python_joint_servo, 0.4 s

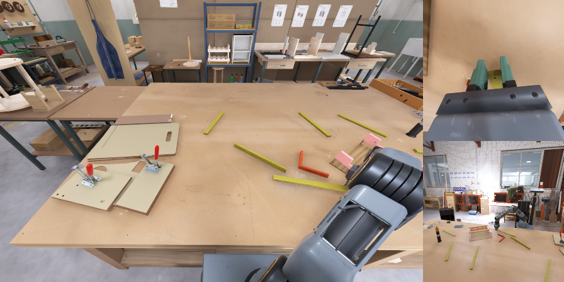R joints 52 42 77 -2 60 -125, 398 -434 799, -1 -3 -100, -97 26 1, 27. Torso joints 345. Base. Camera 25 167 1383, 76 1 -65, 1 -100 0
arm.servo_j([0.899, 0.728, 1.350, -0.035, 1.044, -2.186])
arm.gripper.move(0.027)
torso.move(0.345)
base.move(0.000, 0.000, 0.000)

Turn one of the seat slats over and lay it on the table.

arm.servo_j([0.894, 0.762, 1.373, -0.061, 0.965, -2.164])
arm.gripper.move(0.024)
